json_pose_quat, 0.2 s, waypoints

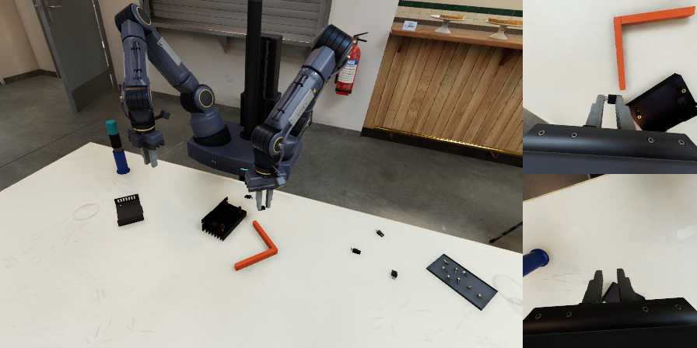R 402 -198 873, 0 0 -100, 17 99 0, 22. L 423 218 842, 0 1 -100, 60 -80 -1, 18. Base. Camera 1065 396 1420, -78 -23 -57, -33 94 6
{"right": {"position": [0.402, -0.198, 0.873], "rotation": [0.000, -0.086, -0.996, -0.001], "gripper": 0.022}, "left": {"position": [0.423, 0.218, 0.842], "rotation": [0.005, -0.948, -0.318, -0.004], "gripper": 0.018}, "base": [0.000, 0.000, 0.000]}

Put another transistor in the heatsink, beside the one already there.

{"right": {"rotation": [0.001, -0.086, -0.996, -0.001]}, "left": {"position": [0.447, 0.175, 0.841], "rotation": [0.009, -0.985, -0.174, -0.005], "gripper": 0.014}}
